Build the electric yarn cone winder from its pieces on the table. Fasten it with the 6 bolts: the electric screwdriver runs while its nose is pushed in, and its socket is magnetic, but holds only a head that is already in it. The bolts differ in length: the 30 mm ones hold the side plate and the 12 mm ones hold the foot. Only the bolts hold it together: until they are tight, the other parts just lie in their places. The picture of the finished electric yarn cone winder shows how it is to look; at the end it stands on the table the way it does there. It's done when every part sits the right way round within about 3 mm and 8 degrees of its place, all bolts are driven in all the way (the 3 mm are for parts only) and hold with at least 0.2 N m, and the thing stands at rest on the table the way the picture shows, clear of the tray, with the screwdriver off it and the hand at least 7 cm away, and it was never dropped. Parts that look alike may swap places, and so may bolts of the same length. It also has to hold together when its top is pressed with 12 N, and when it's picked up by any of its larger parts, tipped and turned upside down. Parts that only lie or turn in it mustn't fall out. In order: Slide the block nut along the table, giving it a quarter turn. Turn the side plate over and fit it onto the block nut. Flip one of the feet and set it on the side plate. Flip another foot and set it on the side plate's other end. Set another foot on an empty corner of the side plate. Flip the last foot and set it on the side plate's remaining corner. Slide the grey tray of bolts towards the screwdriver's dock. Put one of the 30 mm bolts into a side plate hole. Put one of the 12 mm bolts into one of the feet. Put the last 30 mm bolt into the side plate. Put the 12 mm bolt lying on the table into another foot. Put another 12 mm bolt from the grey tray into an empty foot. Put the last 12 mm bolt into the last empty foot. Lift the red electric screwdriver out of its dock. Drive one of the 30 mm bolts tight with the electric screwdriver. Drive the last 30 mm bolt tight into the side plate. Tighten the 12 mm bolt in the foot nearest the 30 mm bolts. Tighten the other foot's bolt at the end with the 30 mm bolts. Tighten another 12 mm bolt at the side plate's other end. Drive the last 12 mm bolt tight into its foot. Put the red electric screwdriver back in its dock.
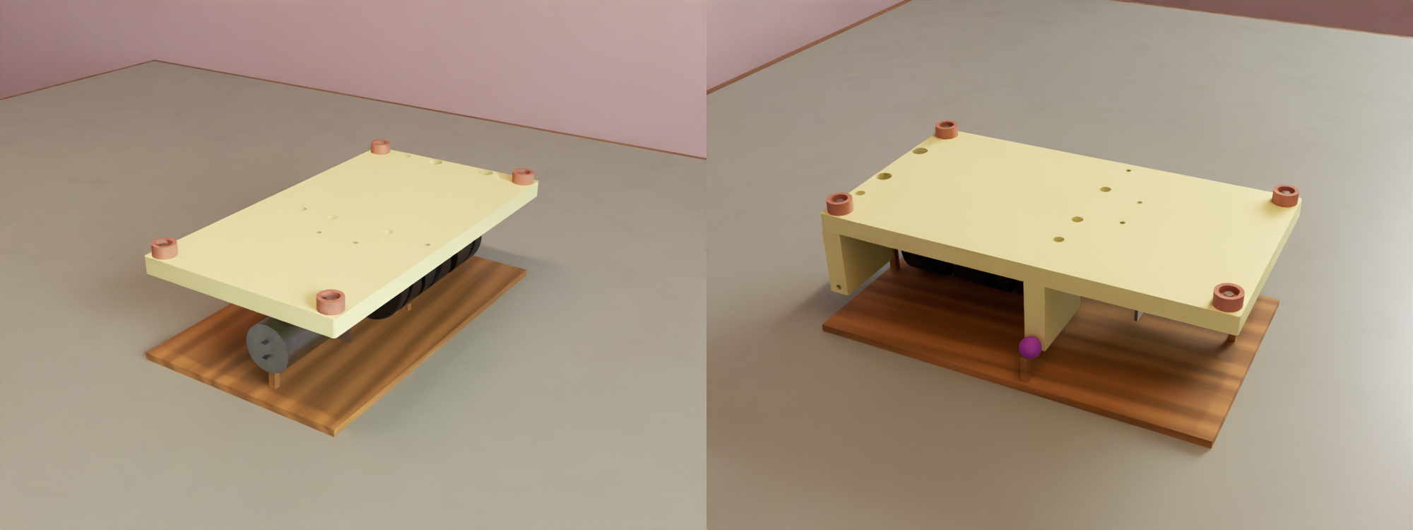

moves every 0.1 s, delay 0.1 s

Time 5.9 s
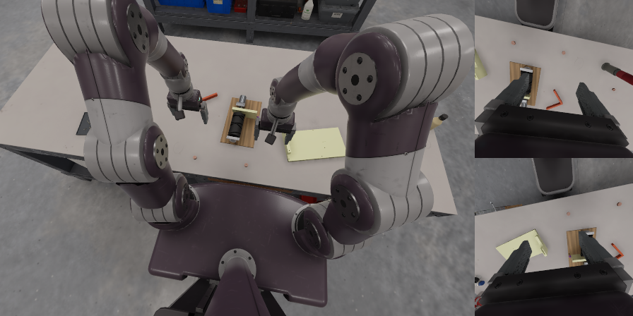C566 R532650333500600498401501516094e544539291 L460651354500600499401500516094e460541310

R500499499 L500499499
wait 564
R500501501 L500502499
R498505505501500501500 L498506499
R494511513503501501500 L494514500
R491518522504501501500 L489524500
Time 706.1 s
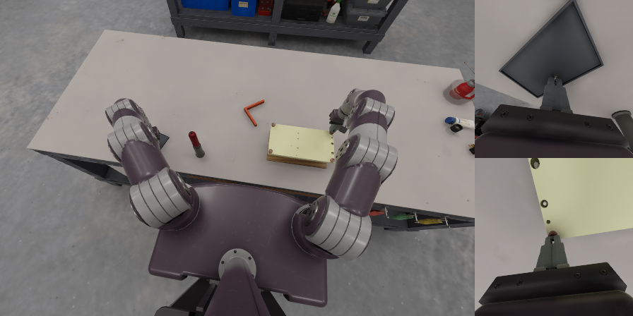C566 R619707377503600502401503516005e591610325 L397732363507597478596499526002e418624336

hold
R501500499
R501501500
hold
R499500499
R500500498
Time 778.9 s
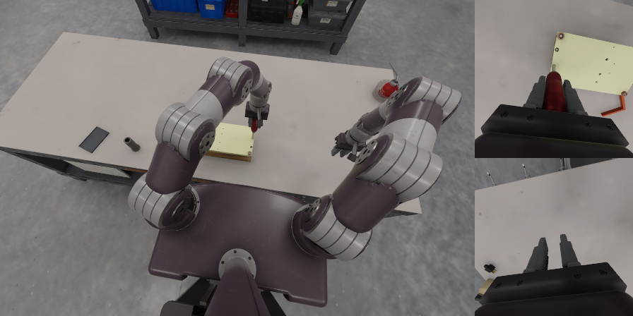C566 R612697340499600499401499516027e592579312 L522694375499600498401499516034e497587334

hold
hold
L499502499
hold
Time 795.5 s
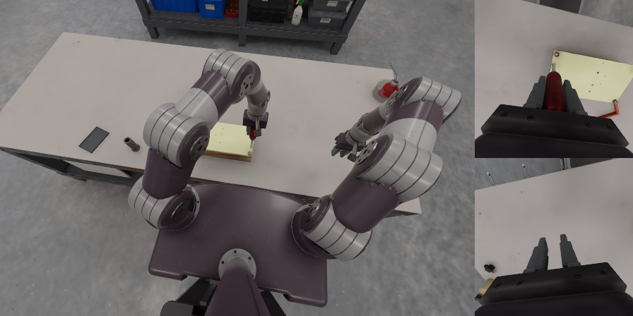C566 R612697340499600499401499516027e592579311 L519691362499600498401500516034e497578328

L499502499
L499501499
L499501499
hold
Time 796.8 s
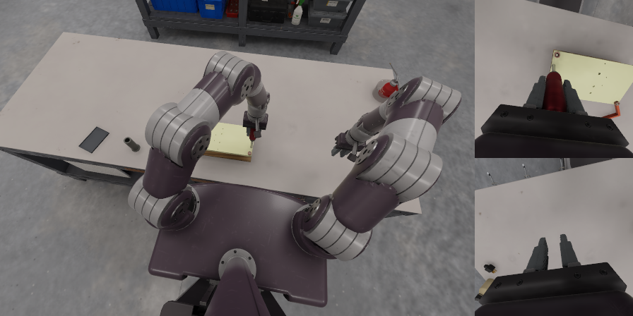C566 R612697340499600499401499516027e592579311 L520693362499600498401500516034e497579329

L499502499
L498502499
L498502499
hold
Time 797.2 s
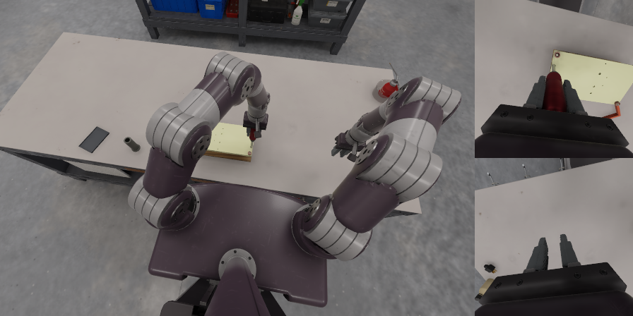C566 R612697340499600499401499516027e592579312 L520693363499600498401500516034e497580329

hold
L499502498
L499501499
L499502499
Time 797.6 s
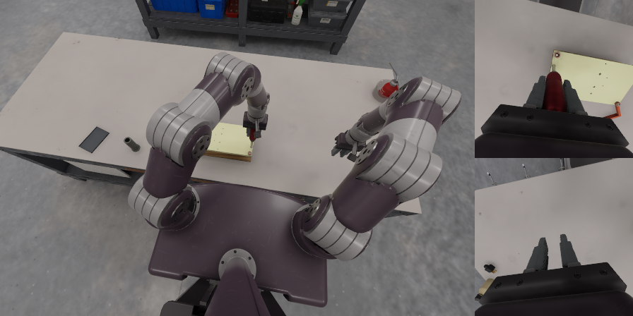C566 R612697340499600499401499516027e592579312 L520694362499600498401500516034e497580329

hold
hold
hold
L498502499
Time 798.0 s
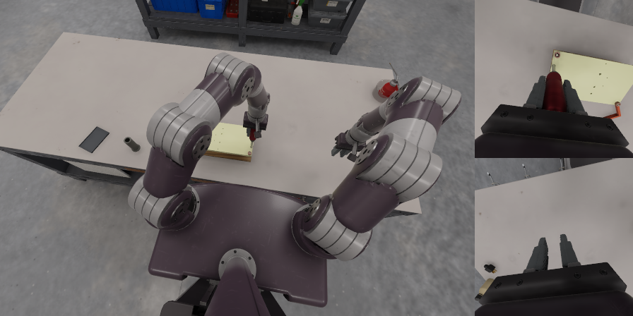C566 R612697340499600499401499516027e592579312 L520694363499600498401500516034e497580329

hold
hold
hold
L499502498
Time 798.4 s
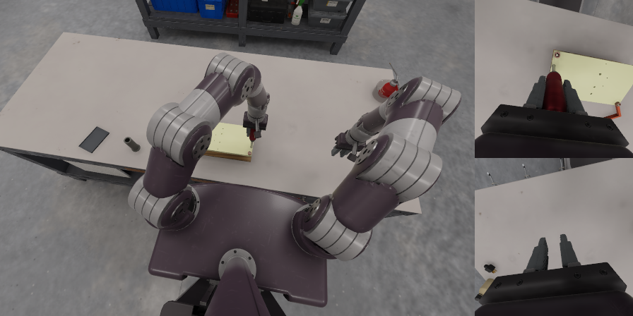C566 R612697340499600499401499516027e592579312 L520694363499600497401500516034e497580329

hold
hold
hold
L498502499
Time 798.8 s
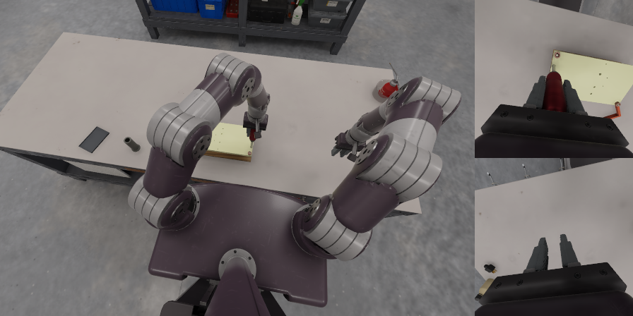C566 R612697340499600499401499516027e592579312 L520694362499600498401499516034e497580329

hold
hold
hold
hold
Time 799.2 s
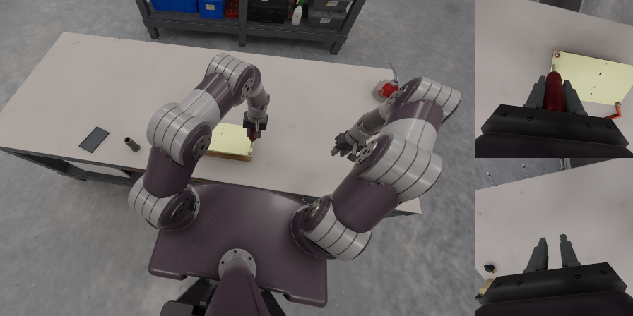C566 R612697340499600499401499516027e592579312 L520694363499600498401500516034e497581329

L499502499
hold
hold
hold
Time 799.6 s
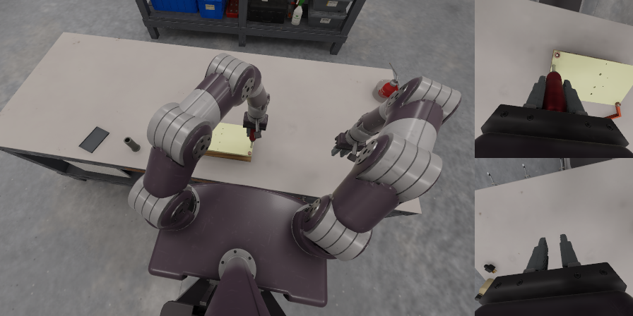C566 R612697340499600499401499516027e592579312 L520695363499600497401500516034e497581329

hold
hold
hold
L498502498
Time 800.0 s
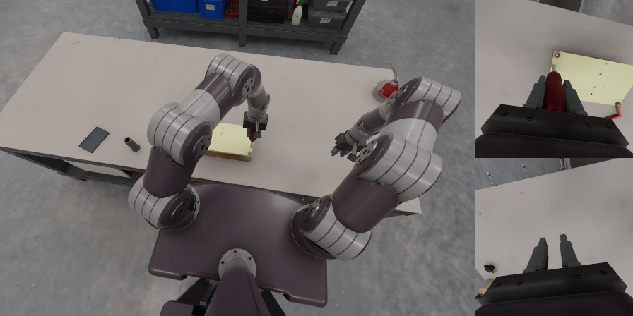C566 R612697340499600499401499516027e592579312 L520695363499600497401500516034e497581329

hold
L499503499
L499503499
hold
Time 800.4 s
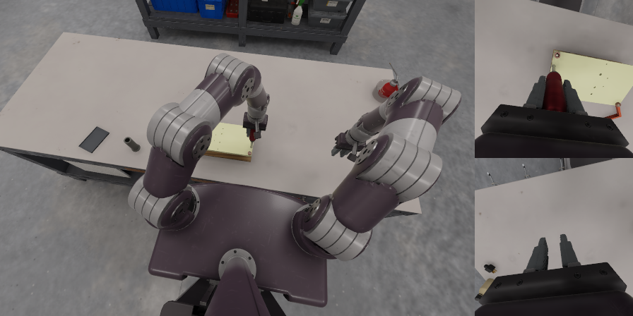C566 R612697340499600499401499516027e592579312 L520695363499600498401500516034e497581330

hold
L498503499
hold
hold
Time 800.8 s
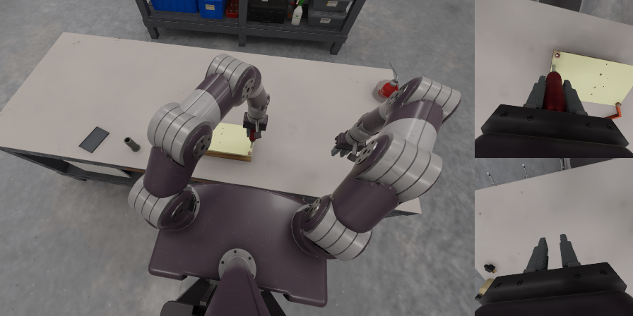C566 R612697340499600499401499516027e592579312 L520695363499600498401500516034e498581330

L499503498
hold
hold
L498503499
